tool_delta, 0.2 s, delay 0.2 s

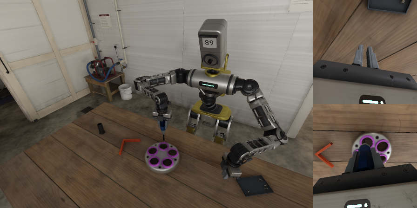R -2 662 764, 0 100 0, 94 0 -33, 33. L 309 783 487, -12 99 8, -3 8 -100, 11. Base. Camera 854, -4 54 84, 100 7 0

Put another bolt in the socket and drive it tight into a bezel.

R500500499500500500490 L539515494499508583500 B500500500
